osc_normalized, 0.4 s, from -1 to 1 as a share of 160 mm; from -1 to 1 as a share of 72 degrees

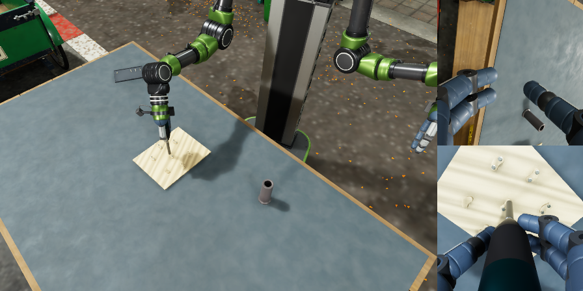R 615 -256 133, 1 0 -100, -87 -50 -1, 19, tips 0 -19 145, 12 16 145, -12 18 146. L 400 542 257, 54 -8 -84, 82 -15 55, 26, tips 0 22 146, 12 -21 147, -12 -21 147. Base. Camera 1194 251 992, -56 -28 -78, -44 90 0

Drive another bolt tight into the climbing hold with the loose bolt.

[-0.004, -0.002, -0.027, 0.000, 0.000, 0.000, 0.93, 0.000, 0.000, 0.000, 0.000, 0.000, 0.000, 0.000, 0.000, 0.000, 0.000, 0.000, 0.000, 0.000, 0.000, 0.000, 0.59, 0.000, 0.000, 0.000, 0.000, 0.000, 0.000, 0.000, 0.000, 0.000, 0.000, 0.000, 0.000]
